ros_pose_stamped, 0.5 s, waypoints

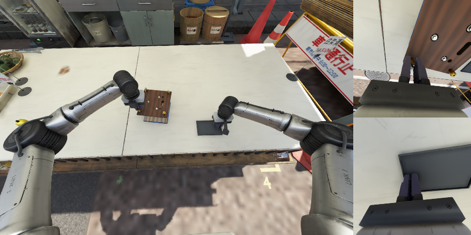R 496 -267 20, -14 -1 -99, -3 100 -1, 4. L 565 182 146, 0 -1 -100, 1 -100 1, 11. Base. Head -2 63. Camera 223 -3 671, 45 -2 -89, -4 -100 0
right_pose: {position: {x: 0.4956, y: -0.2669, z: 0.0198}, orientation: {x: 0.015, y: -0.997, z: 0.004, w: 0.069}}
right_gripper: {position: 0.0040}
left_pose: {position: {x: 0.5651, y: 0.1820, z: 0.1456}, orientation: {x: 1.000, y: 0.004, z: 0.000, w: 0.005}}
left_gripper: {position: 0.0109}
base: {forward: 0.0000, left: 0.0000, turn_left: 0.000}
head: {pan: -0.042, tilt: 1.099}

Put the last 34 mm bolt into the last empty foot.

right_pose: {position: {x: 0.4957, y: -0.2658, z: 0.0199}, orientation: {x: 0.015, y: -0.998, z: 0.004, w: 0.069}}
right_gripper: {position: 0.0045}
left_pose: {position: {x: 0.5650, y: 0.1815, z: 0.1458}, orientation: {x: 1.000, y: 0.004, z: 0.000, w: 0.005}}
left_gripper: {position: 0.0259}
base: {forward: 0.0000, left: 0.0004, turn_left: 0.000}
